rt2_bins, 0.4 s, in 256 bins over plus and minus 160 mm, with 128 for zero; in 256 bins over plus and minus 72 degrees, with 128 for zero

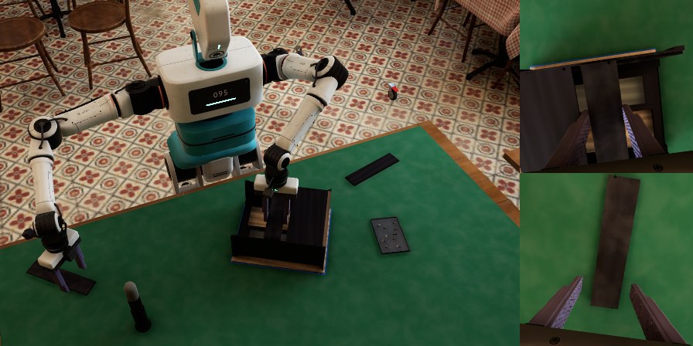R 399 -590 804, 0 0 -100, -73 68 0, 79. L 474 60 885, 3 -2 -100, -51 -86 0, 52. Base. Camera 1451 -347 2160, -66 24 -71, 36 93 -2

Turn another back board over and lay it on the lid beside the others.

0 128 128 128 128 128 128 98 128 129 125 130 131 128 172 128 128 128
